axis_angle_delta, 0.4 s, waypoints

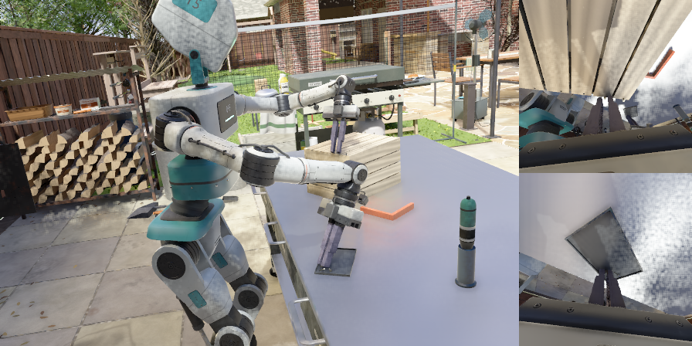R 446 -271 779, -35 -32 -88, 68 -73 0, 6. L 472 227 966, -16 -50 -85, 95 -31 0, 12. Base. Camera 547 -1351 1380, -22 93 -29, 97 20 -11

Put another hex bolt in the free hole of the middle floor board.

right position: 0.2 0.1 0.3; rotation: 0.50 0.70 0.50 0.3; gripper: 0.0
left position: 0.0 0.0 -0.1; rotation: 0.79 0.60 -0.15 0.3; gripper: 2.1
base: 0.0 0.0 0.0
